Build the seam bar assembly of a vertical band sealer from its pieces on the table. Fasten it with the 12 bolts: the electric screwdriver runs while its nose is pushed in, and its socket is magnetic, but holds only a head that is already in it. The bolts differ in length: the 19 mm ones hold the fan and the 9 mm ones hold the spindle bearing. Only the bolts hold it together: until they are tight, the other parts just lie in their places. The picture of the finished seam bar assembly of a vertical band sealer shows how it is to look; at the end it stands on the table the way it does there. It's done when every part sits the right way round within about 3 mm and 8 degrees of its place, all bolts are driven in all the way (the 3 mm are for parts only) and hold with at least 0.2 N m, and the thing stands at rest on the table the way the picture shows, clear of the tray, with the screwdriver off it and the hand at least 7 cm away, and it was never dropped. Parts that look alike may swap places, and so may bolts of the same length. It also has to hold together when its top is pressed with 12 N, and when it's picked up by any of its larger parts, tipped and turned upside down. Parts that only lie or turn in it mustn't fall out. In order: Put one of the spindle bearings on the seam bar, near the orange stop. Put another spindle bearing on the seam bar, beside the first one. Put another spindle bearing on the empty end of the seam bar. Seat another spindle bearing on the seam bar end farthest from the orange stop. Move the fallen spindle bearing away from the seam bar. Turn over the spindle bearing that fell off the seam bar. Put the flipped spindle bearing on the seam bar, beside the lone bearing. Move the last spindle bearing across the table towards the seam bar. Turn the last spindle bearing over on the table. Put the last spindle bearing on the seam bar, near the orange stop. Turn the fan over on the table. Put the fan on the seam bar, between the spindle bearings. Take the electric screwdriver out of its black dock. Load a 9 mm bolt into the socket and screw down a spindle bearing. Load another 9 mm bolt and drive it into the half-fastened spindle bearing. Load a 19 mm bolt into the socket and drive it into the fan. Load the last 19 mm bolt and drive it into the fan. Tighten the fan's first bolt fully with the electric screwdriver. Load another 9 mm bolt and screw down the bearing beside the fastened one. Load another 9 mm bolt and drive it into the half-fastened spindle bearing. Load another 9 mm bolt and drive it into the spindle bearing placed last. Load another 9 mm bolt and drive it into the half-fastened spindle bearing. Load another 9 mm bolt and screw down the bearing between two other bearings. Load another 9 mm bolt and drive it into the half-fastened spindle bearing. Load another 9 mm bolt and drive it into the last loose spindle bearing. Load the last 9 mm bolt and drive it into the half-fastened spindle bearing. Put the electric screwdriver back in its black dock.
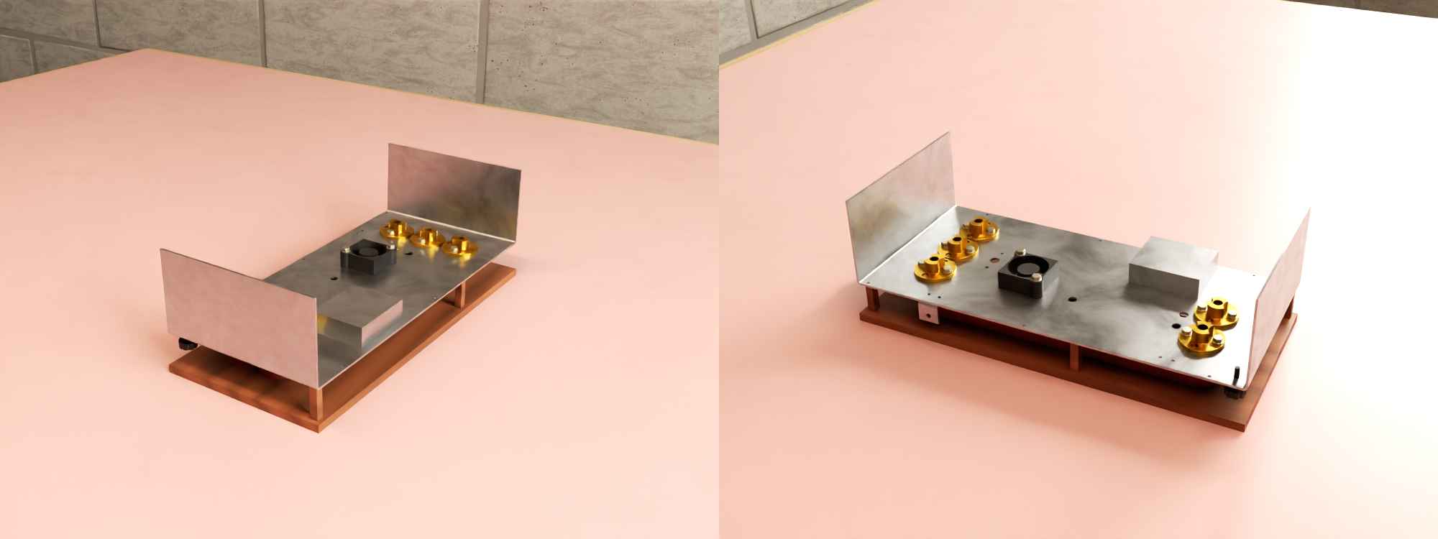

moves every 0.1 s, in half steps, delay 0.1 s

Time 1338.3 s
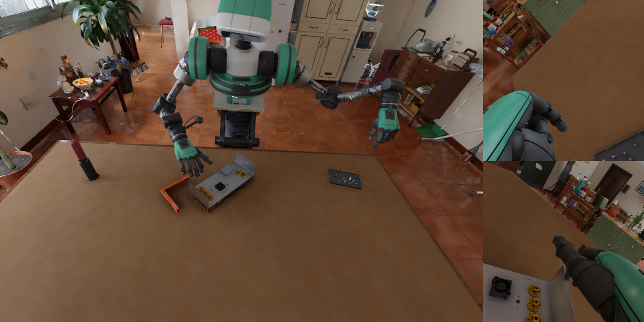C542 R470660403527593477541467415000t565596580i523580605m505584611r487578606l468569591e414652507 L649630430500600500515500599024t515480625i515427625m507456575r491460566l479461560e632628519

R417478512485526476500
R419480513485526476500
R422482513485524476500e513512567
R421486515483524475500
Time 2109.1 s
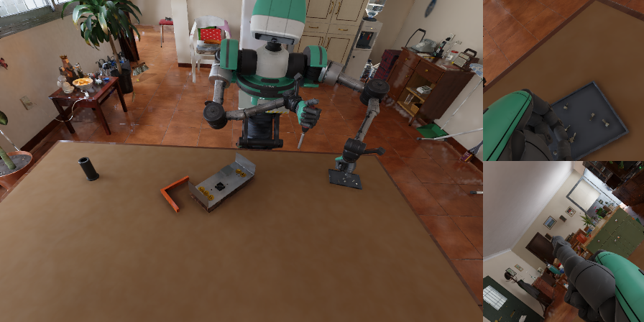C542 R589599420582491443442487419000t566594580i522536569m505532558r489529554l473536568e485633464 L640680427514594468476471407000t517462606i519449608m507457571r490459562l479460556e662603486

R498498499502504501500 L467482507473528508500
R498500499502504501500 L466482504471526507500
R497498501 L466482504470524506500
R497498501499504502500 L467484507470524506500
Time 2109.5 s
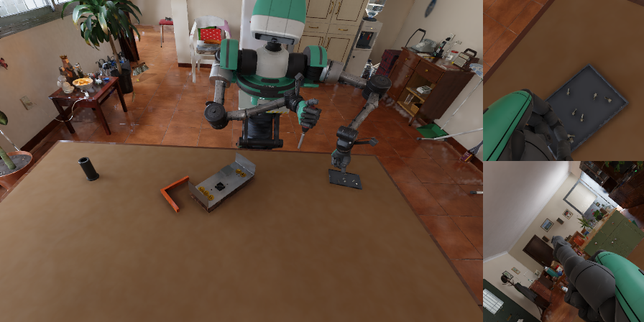C542 R588599419580492441440488421000t566594580i522536569m505532558r489529554l473536568e486634464 L633676427501586449461453421000t517462606i519449608m507457571r490459562l479460556e667601495

L467482507468522505500
R500500500500504500500 L465482506467522507500
R500500500502504501500 L465482506466522504500
R500500500502504501500 L464484507467520502500
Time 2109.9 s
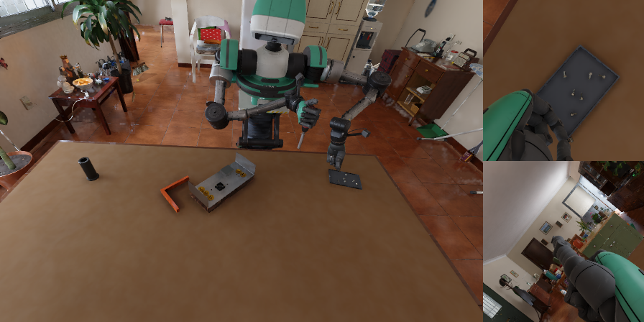C542 R588599419579491439438487423000t566594580i522536569m505532558r489529554l473536568e487634464 L626672427489572431452435440000t517462606i519449608m507457571r490459562l479460556e670600503

R500498500500504500500 L462484506466518501500
R498498499500504500500 L463486505464518500500
R498498499 L465488503464518500500
R498496499502504501500 L463488505464518500500
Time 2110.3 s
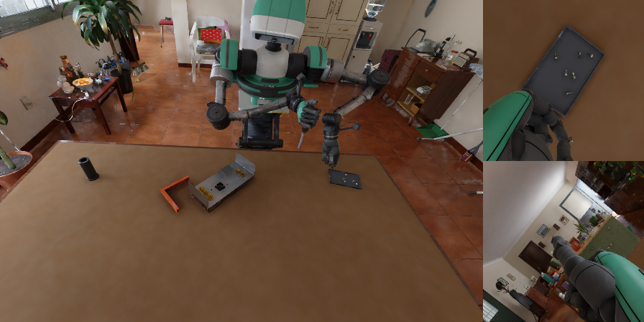C542 R588599419577491437436487424000t566594580i522536569m505532558r489529554l473536568e489634464 L618669428479554418446424464000t517462606i519449608m507457571r490459562l479460556e672600509

R498498499500504500500 L463488502463516497500
R500498500500504500500 L463488502463516495500
L460490500463514495500
R498498499502504501500 L458490501464514493500
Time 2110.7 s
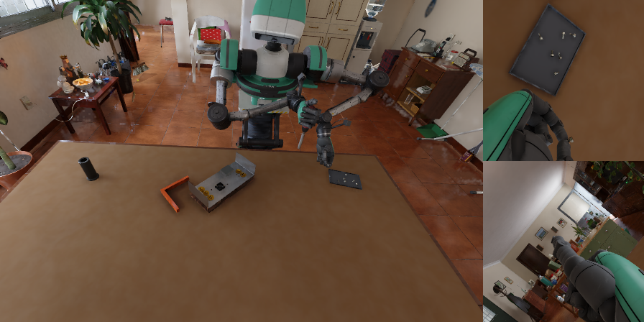C542 R588599418575491435434488426000t566594580i522536569m505532558r489529554l473536568e490634464 L610666427470532410441420490000t517462606i519449608m507457571r490459562l479460556e673602511

L458490501462512492500
R498498499500504500500 L460490502462512492500e489522473
R500498500500504500500 L461492501463514490500
R501498498 L461490498463514487500
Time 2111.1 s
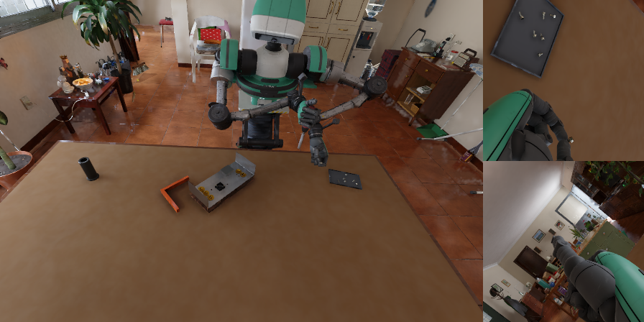C542 R587599418574491433432488427000t566594580i522536569m505532558r489529554l473536568e490634464 L602663427463511408437424516000t517462606i519449608m507457571r490459562l479460556e671607507

R498500499501504503500 L461494501465512484500
L461494501465510484500
R498500499500504500500 L462494499465512484500
R500498500500504500500 L462492499466512482500
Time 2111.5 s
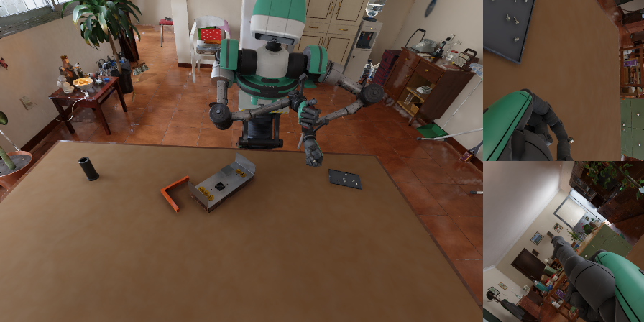C542 R587599418572492431431487429000t566594580i522536569m505532558r489529554l473536568e491634464 L594662427456493411432438538000t517461606i519449608m507457571r490459562l479460556e667613500

R500498500502504501500 L462492499467512481500
R500496500502504501500 L462490499467512481500
R498498499500504500500 L463492497468512479500e475520469
R497498501500504500500 L466492497471512476500
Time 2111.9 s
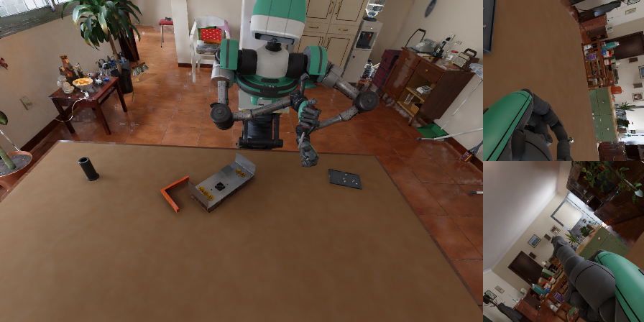C542 R587599417570491429429488431000t566594580i522536569m505532558r489529554l473536568e493634464 L586659427446480418429458557000t517461606i519449608m507457571r490459562l479460556e662619495

L466492497472512474500
R497498501502504501500 L466492497472512474500
Re503494495 L465490498472512474500
R500500500500504500500 L469492499473510475500
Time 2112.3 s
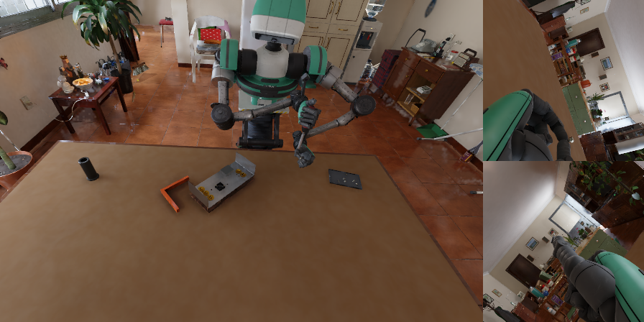C542 R587599417569491428427488432000t566594580i522536569m505532558r489529554l473536568e494635464 L580658426437476426429480567000t517461606i519449608m507457571r490459562l479460556e658622489

R501508498 L478494500482508483500
R500520500
R499526502
R501524503
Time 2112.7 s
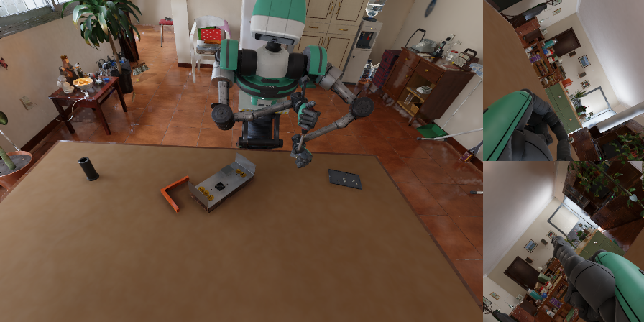C542 R586601417567491427426488434000t566594580i522536569m505532558r489529554l473536568e494635464 L575657426430475433431498573000t517461606i519449608m507457571r490459562l479460556e656623487

R500520500
R500516500
R500510500
R500506500
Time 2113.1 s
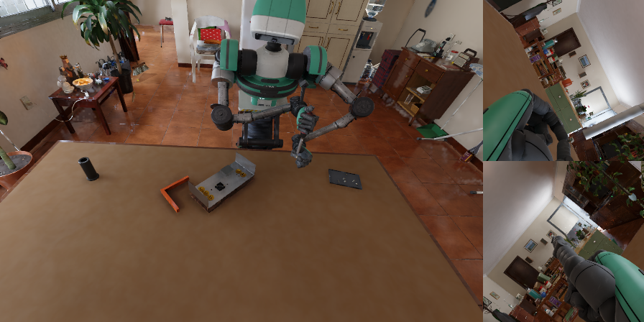C542 R587606417567491427426488434000t566594580i522536569m505532558r489529554l473536568e493637466 L575657426430475433431498573000t517461606i519449608m507457571r490459562l479460556e656623487

hold
hold
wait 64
Lt500498499i500502498
L499496502501502498500t501497499i501503498m500500498r500500499l500500499
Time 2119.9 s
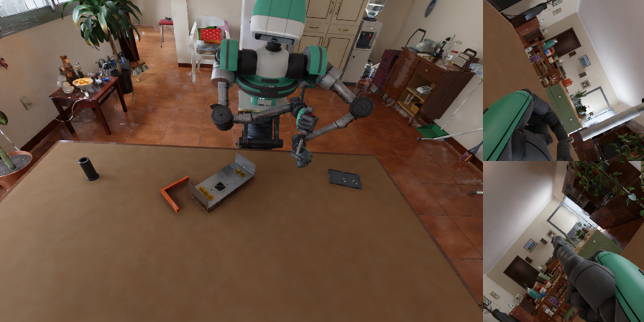C542 R587606417567491427426488434000t566594580i522536569m505532558r489529554l473536568e493637466 L575657426430475433431497573000t517461606i519449608m507457571r490459562l479460556e656623487

L499494504503502495500m500500497r499500498l500499498
L499492504r499500497
L501492503501502498500t500497499m500499498r500499498l500499498
L500494500m500499498r500499498
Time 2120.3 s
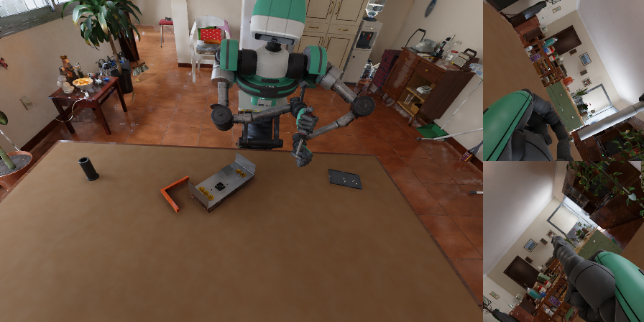C542 R587606417567491427426488434000t566594580i522536569m505532558r489529554l473536568e493637466 L575656427429477433432498573000t518461606i520449608m507457568r490459560l478460555e657622488

L500494500
L500494500
L500494500
L500494500
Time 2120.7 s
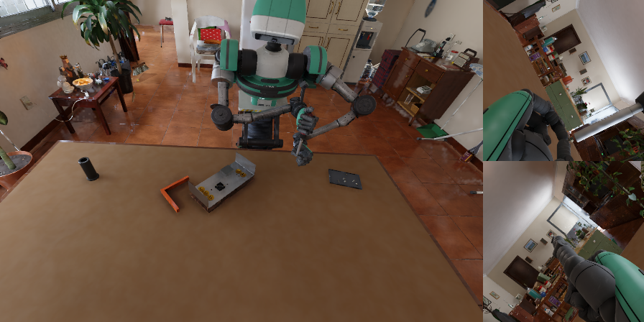C542 R587606417567491427426488434000t566594580i522536569m505532558r489529554l473536568e493637466 L575655427429477434432498574000t518461606i520449608m507456566r490458559l478459553e658621488

hold
L499496502i500504497
L499496502500498500500
L500498500500492500500
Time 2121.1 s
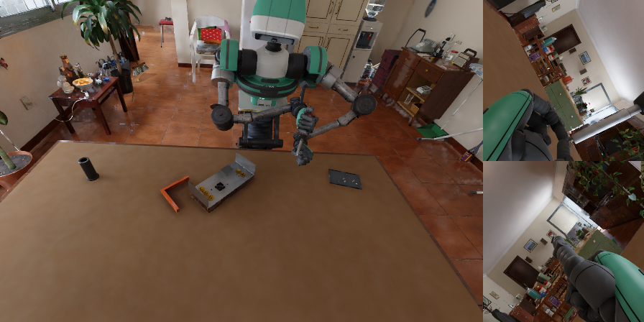C542 R587606417567491427426488434000t566594580i522536569m505532558r489529554l473536568e493637466 L575654427429477434432498574000t518461606i519449608m507456566r490458559l478459553e658621488

L498498499500486500500
L498500499500488500500
L498498499500496500500
L500498500500506500500
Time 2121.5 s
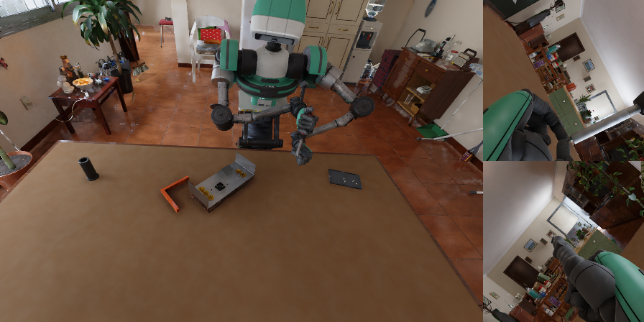C542 R587606417567491427426488434000t566594580i522536569m505532558r489529554l473536568e493637466 L575654426433478429428498569000t517461606i519449608m507456566r490458559l478459553e656623487

L500498500500516500500e511480502
L501498503500520500500
L502498504500518500500
L502498504500512500500t501498499
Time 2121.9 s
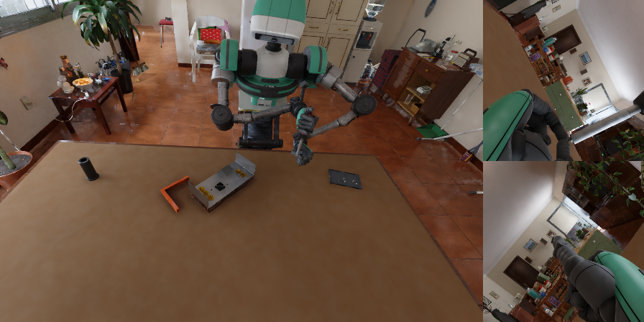C542 R587606417567491427426488434000t566594580i522536569m505532558r489529554l473536568e493637466 L575654426428477435433498575000t517461606i519449608m507456566r490458559l478459553e658620488

L502498504500504500500
L500498500500494500500
L500500500500486500500
L498498499
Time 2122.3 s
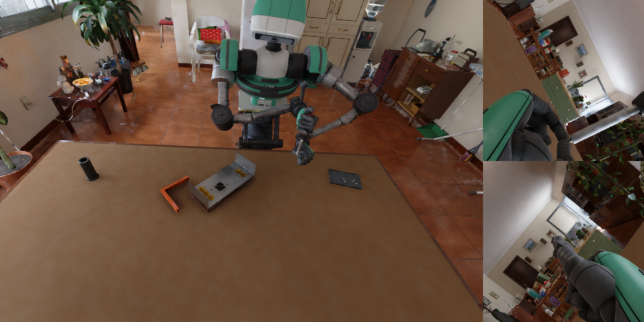C542 R587606417567491427426488434000t566594580i522536569m505532558r489529554l473536568e493637466 L575654427425477437436498577000t518461606i519449608m507456566r490458559l478459553e659619489

hold
hold
R501498503501500503500
hold
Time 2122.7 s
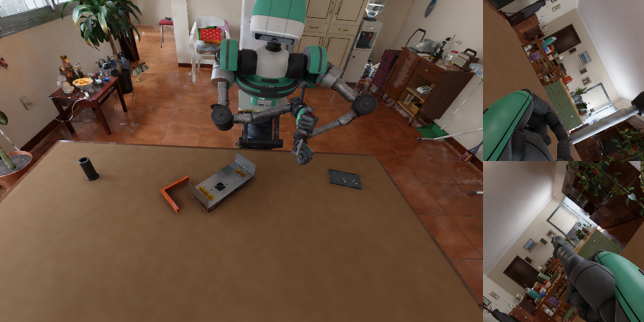C542 R587606417567491427426488434000t566594580i522536569m505532558r489529554l473536568e493637466 L575654427428477434433498574000t518461606i519449608m507456566r490458559l478459553e658620488

hold
hold
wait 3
Lt500498500i501503498
L498498499m500500501r500500501
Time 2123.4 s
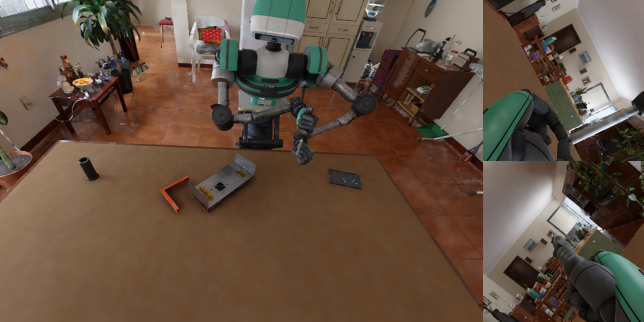C542 R587606417567491427426488434000t566594580i522536569m505532558r489529554l473536568e493637466 L575654427428477434433498574000t518461606i519449608m507456566r490458559l478459553e658620488

L500498500t500499500i501502499l501501501
Lt500498499i500501500m500500502r500501502
Ll500501502
Lm500501502r500500502
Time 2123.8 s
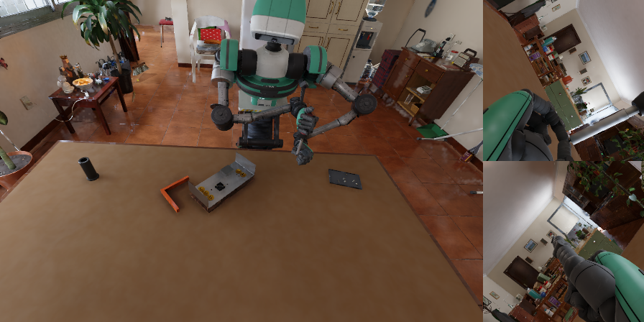C542 R587606417567491427426487434000t566594580i522536569m505532558r489529554l473536568e493637466 L575654427428477434433498574000t518461607i520450607m507456568r490459560l479460554e658620488

hold
Lm500500502r500500501
L500500500l501500501
L500504500
L500506500r500500501
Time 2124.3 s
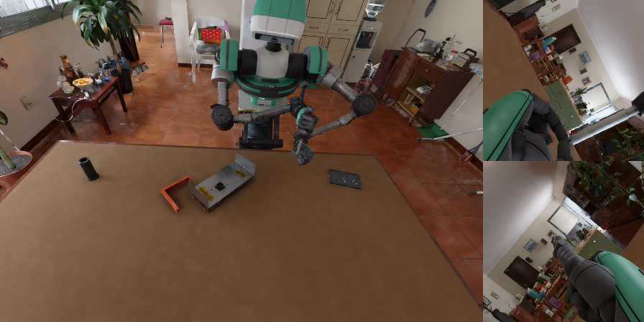C542 R587606417567491427426487434000t566594580i522536569m505532558r489529554l473536568e493637466 L575654426428477434433498574000t518461607i520450607m507456570r490459562l478460556e658620488

L499508502
L499508502
L500508500
hold
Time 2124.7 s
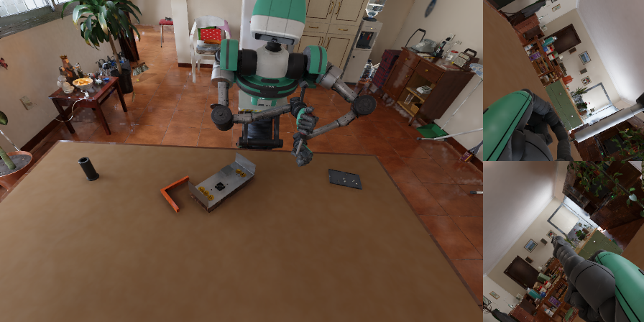C542 R587606417567491427426487434000t566594580i522536569m505532558r489529554l473536568e493637466 L575655427428477434433498574000t518461607i520450607m507456570r490459563l479460557e657621488

L500502500
hold
hold
hold
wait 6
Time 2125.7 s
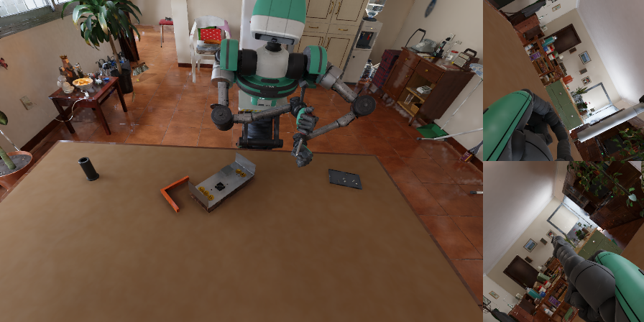C542 R587606417567491427426487434000t566594580i522536569m505532558r489529554l473536568e493637466 L575656426428477434433498574000t518461607i520450607m507456570r490459563l479460557e657621488

hold
hold
hold
hold
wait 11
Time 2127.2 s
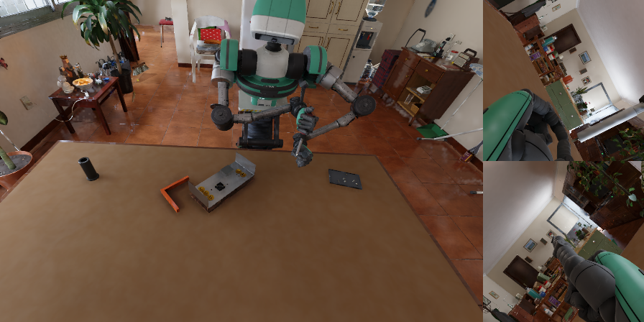C542 R587606417567491427426487434000t566594580i522536569m505532558r489529554l473536568e493637466 L575656426428477434433498574000t518461607i520450607m507456570r490459563l479460557e657621488

hold
hold
hold
hold
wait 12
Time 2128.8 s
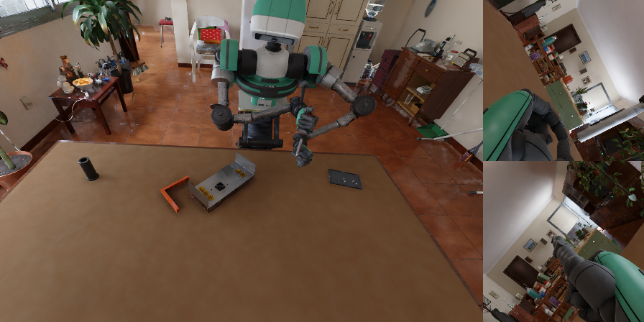C542 R587606417567491427426487434000t566594580i522536569m505532558r489529554l473536568e493637466 L575656426428477434433498574000t518461607i520450607m507456570r490459563l479460557e657621488

hold
hold
hold
hold
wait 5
